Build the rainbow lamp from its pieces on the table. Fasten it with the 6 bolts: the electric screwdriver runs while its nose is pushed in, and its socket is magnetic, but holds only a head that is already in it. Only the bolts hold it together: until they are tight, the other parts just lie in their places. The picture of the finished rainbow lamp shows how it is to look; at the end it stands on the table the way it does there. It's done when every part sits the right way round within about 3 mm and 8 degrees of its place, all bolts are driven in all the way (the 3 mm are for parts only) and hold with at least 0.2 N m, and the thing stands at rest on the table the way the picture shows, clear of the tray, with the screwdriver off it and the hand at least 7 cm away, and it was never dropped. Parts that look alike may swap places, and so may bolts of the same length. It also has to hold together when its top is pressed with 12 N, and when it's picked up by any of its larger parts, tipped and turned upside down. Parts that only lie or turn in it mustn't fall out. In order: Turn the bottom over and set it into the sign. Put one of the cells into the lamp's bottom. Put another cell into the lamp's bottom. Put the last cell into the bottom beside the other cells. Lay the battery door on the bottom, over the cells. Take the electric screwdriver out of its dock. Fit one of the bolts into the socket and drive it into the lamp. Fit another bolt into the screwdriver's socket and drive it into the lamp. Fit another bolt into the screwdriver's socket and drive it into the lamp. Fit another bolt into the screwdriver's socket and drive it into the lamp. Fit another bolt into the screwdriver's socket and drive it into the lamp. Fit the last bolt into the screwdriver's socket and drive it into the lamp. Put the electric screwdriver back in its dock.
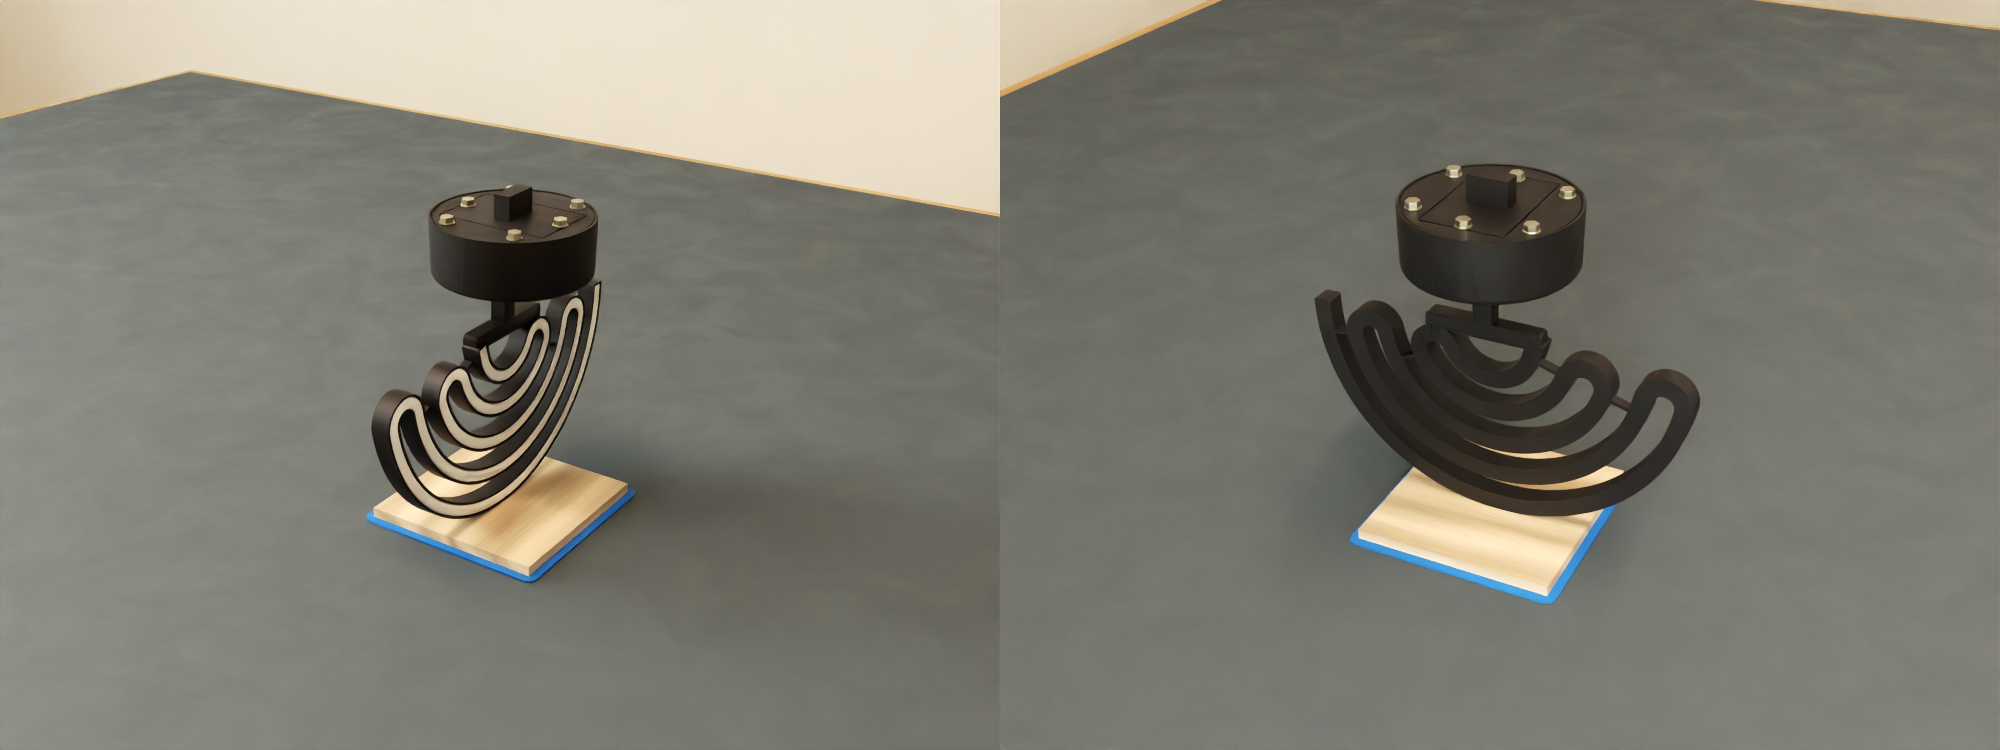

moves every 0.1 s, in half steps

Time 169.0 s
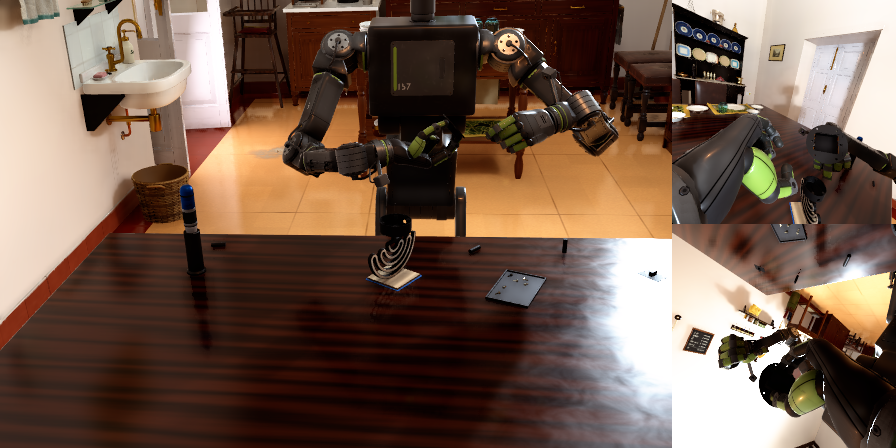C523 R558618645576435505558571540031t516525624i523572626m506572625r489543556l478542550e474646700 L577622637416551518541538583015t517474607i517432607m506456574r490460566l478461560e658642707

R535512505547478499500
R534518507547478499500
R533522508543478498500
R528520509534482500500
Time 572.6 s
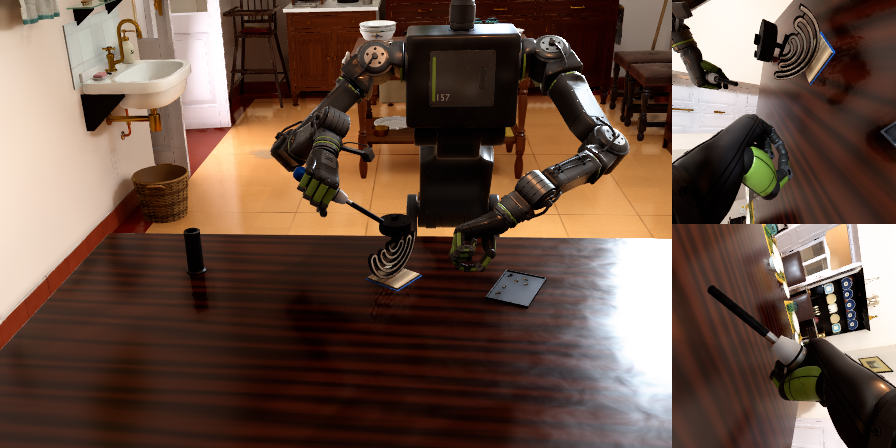C523 R483652612457585470528481406000t535562603i520536570m505535570r491531566l479530564e466647711 L560680594473581449591505459000t517459606i519450607m506456568r490460560l480460554e648636659

R587512480491482460500i500510490m500509486 Lt504479485i505518485m500500497r500499497l500500498
R585512479491482460500r499509484 Lm500500497l500499499
R583512479492480463500 Lm500499498l500499499
R576512482492482465500t499503499 Lr499499499
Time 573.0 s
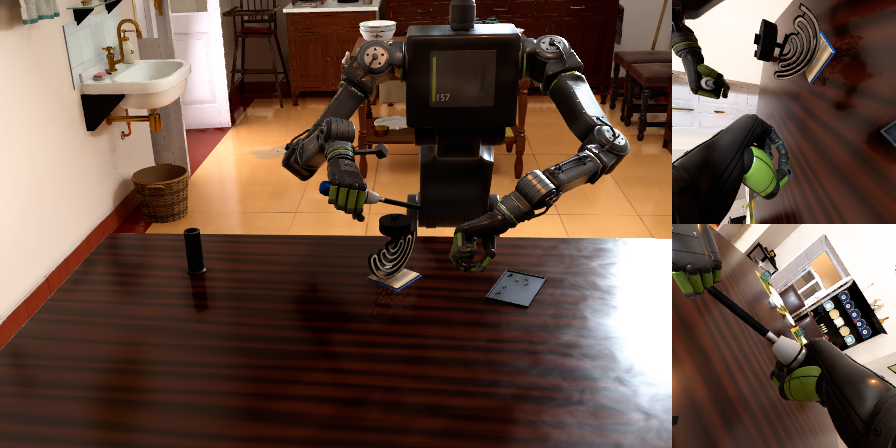C523 R503656607488591461534466412000t535562603i519536570m505535570r491531566l479529564e473653709 L560680594473581448591505459000t517459606i519450607m507456564r491459558l479460552e648636659

R561510486493486471500 Lt504478484i505519484r499499499l500499499
R548506490494490477500 Lr499499499
R533502494497492483500m501509486 Lr500499499
R519500497499494492500i501510490 Lt504479485i505519485
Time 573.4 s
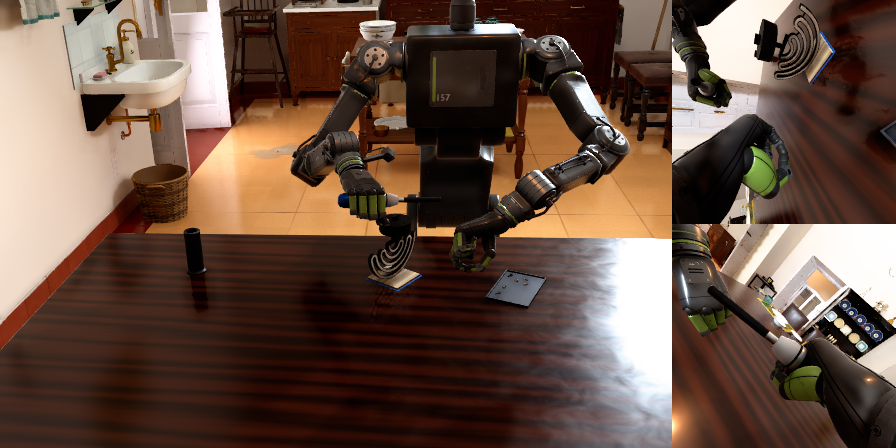C523 R514658604508590457534457416000t535562604i519536570m505535570r491531566l479529564e478657709 L560680594473581448591505459000t517459606i519450607m507455564r490458557l479459551e648636659

R510498500
Rl500509481 Lt504480485i505518485
Lt503481486i504517486
Ll500500501
Ri502509490 Lt504480485i505518485
Li504518485
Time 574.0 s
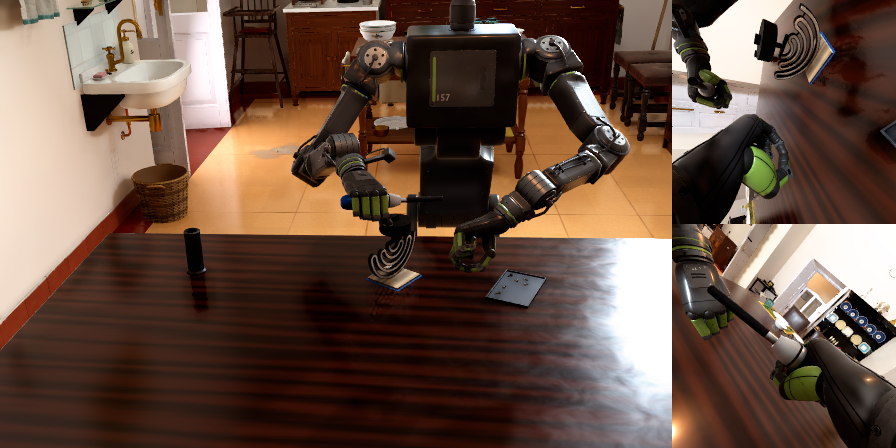C523 R516659603510590457534456417000t535562604i520536570m506535570r491531566l479529564e478657709 L560680594473581449591505459000t517459606i520450607m507455564r490458557l478459552e648636659

hold
Rm500509486
hold
hold
hold
hold
hold
Ri501509489
hold
Rm499509486
hold
Rr500509484
hold
hold
hold
hold
Rm500509486
Ri500510490
hold
Rr499509484
hold
hold
hold
Ri501509490m501509486
hold
hold
hold
hold
Ri502509489
hold
hold
Rm500509486
hold
hold
hold
Rl499509482
Ri501510490
hold
hold
Rm499509486
hold
hold
hold
hold
hold
hold
Rm500509486l500509482
hold
Ri501509489
hold
hold
hold
Rr500509484
Rm501509486
hold
hold
hold
hold
hold
Rr499509484
Ri500510490m500509486
hold
hold
hold
hold
hold
Ri501509490
Rm500509486
hold
hold
Rl499509482
Ri502509490
hold
hold
hold
hold
Rl500509482
hold
hold
hold
Ri501509490m499509486
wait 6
Rm500509486
hold
Rl499509482
hold
hold
hold
Rm501509486
Ri500509489
Rl500509482
hold
hold
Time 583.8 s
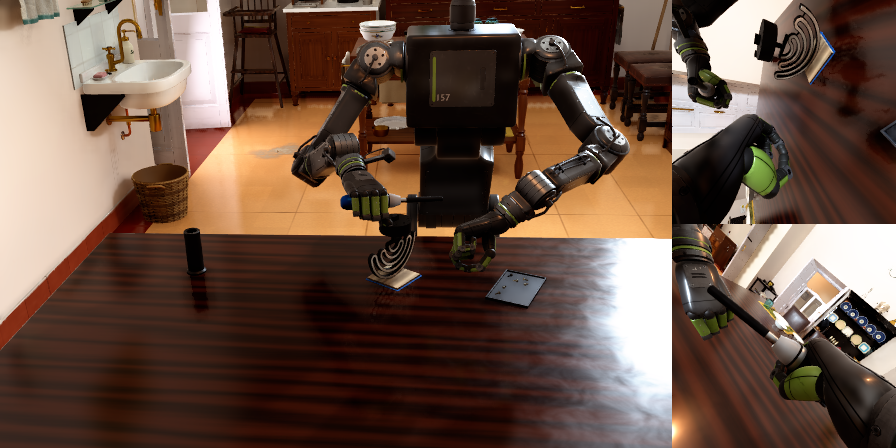C523 R516659603510590457534456417000t535562604i519536569m506535570r491531566l479529564e478657709 L560680594473581449591505459000t517459606i520450607m507455564r490458557l478459552e648636659

R505492506502502501500
R519482518502506504500
R535472530501510508500i501510490
R550472540501514513500
